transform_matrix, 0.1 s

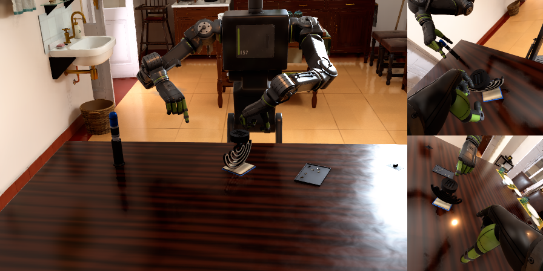R 475 -289 216, -5 5 -100, 70 71 0, 71, tips 15 -13 123, 15 103 124, 6 44 74, -10 41 66, -21 39 59. L 515 0 175, -8 1 -100, 33 94 -2, 23, tips 16 -21 106, 17 -73 107, 7 -44 74, -10 -40 66, -22 -39 59. Base. Camera 2046 0 828, -91 -11 -40, -11 99 -4
right matrix: -0.712 0.700 -0.050 0.475 0.698 0.714 0.049 -0.289 0.070 0.000 -0.998 0.216; gripper: 0.071; thumb: 0.015 -0.013 0.123; index: 0.015 0.103 0.124; middle: 0.006 0.044 0.074; ring: -0.010 0.041 0.066; little: -0.021 0.039 0.059
left matrix: -0.939 0.332 -0.085 0.515 0.332 0.943 0.014 0.000 0.084 -0.015 -0.996 0.175; gripper: 0.023; thumb: 0.016 -0.021 0.106; index: 0.017 -0.073 0.107; middle: 0.007 -0.044 0.074; ring: -0.010 -0.040 0.066; little: -0.022 -0.039 0.059
base: 0.000 0.000 0.000

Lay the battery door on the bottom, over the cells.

right matrix: -0.712 0.700 -0.048 0.475 0.698 0.714 0.049 -0.290 0.068 0.001 -0.998 0.217; thumb: 0.015 -0.012 0.123; index: 0.015 0.106 0.124; ring: -0.010 0.040 0.065
left matrix: -0.988 0.129 -0.087 0.534 0.130 0.992 -0.004 0.044 0.086 -0.015 -0.996 0.178; gripper: 0.007; thumb: 0.017 -0.036 0.101; index: 0.019 -0.059 0.101; middle: 0.007 -0.044 0.071; ring: -0.010 -0.040 0.064; little: -0.022 -0.039 0.057
